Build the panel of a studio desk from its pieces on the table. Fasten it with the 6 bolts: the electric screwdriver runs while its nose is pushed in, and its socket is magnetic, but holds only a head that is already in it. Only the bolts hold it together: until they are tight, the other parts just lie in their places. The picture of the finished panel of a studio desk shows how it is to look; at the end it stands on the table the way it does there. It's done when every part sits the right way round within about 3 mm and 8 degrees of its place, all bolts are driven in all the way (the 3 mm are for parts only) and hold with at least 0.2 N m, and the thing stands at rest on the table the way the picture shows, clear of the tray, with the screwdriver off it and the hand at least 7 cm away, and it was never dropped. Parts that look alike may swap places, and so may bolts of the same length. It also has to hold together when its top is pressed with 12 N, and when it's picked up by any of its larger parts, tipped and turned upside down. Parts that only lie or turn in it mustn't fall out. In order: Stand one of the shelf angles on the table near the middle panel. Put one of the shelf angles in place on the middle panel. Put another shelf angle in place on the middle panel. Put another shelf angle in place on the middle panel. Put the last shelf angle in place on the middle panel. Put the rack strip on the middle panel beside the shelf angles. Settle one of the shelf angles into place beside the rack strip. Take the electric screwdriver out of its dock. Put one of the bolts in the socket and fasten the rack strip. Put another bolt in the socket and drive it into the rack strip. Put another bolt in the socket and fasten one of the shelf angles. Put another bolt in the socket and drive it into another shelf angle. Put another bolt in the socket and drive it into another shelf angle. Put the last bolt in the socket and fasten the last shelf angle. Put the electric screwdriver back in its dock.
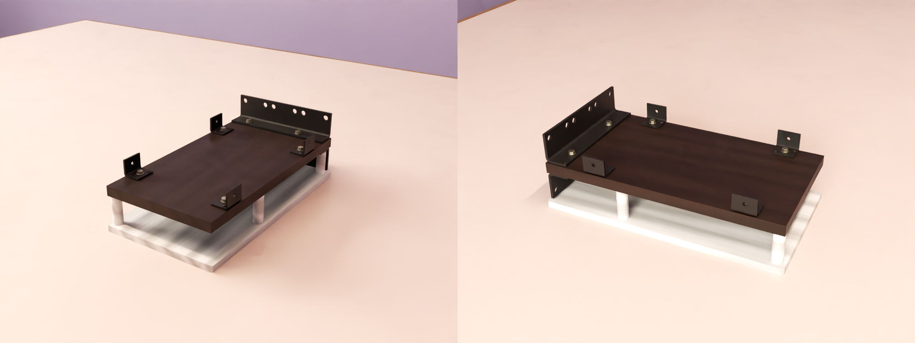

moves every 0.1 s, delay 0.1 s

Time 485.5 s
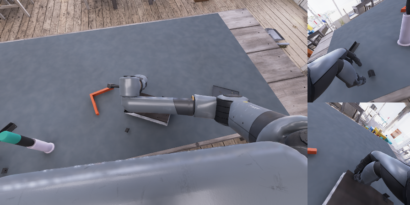C563 R479655348497600500525501597002t517535623i524554625m506554623r486543557e560600295 L327660254518598500528495404021t517480624i526428625m506456575r487460567e401590192

Rt500497500m500503500
Ri500502500
hold
hold
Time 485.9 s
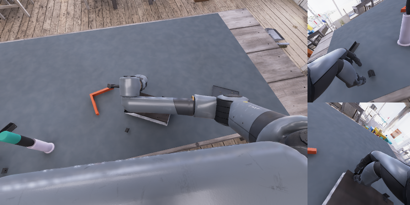C563 R479655348497600500525501597007t517533623i524556624m506556623r486543557e560600295 L327660254518598500528495404021t517480624i526428625m506456575r487460567e401590192

R501494500i500502500m500502500r500499501
R502485500t500501500i500503500m500503501r500499505
R507481500r500499505
R514482499i500502500r500499505
